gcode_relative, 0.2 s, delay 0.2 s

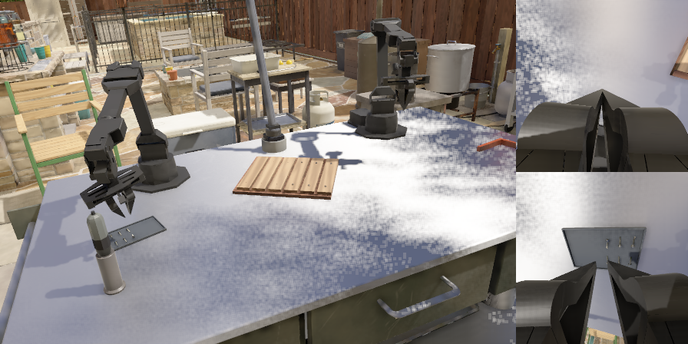R 419 -594 88, -30 12 -95, 26 -95 -20, 13. L 328 350 187, 8 -4 -100, -42 -91 0, 0. Camera 1384 -551 574, -86 29 -41, 35 93 -8

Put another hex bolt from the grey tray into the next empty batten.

T1 G91 G1 X3.3 Y3.3 Z-18.1 A-5.7 B5.3 C0.8 S13.3
T2 G91 G1 X0.0 Y0.0 Z0.0 A0.1 B0.0 C0.1 S0.0
